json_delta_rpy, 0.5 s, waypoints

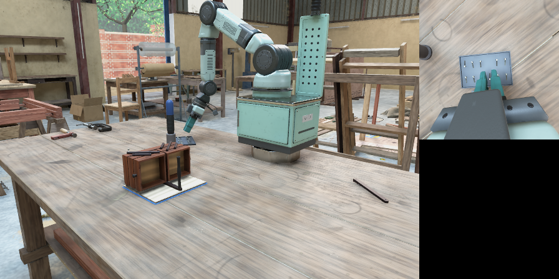R 95 -438 57, 41 -23 -88, -49 -87 0, 12. Camera 1030 668 389, -68 -69 -26, -71 70 -1

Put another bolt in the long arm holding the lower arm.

{"arm": {"position": {"x": -5.3, "y": 6.9, "z": -30.8}, "rotation": {"roll": -11.4, "pitch": -18.9, "yaw": -7.2}}}
